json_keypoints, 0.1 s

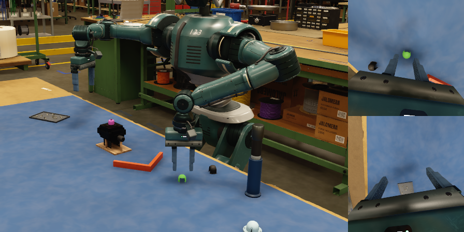R 374 -321 940, 0 0 -100, 87 49 0, 104. L 380 313 809, 0 0 -100, 78 -62 0, 40. Base. Camera 1232 1306 1377, -60 -74 -30, -78 63 2
{"right": {"points": [374.7, -321.2, 1059.7, 320.4, -351.6, 939.9, 428.3, -291.1, 939.5]}, "left": {"points": [380.3, 312.8, 929.3, 403.2, 294.5, 809.1, 356.5, 331.5, 809.4]}, "base": [0.0, 0.0, 0.000]}

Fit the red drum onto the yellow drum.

{"left": {"points": [381.2, 313.1, 909.3, 405.0, 294.7, 789.3, 357.1, 330.0, 789.2]}, "base": [0.1, 0.0, 0.000]}
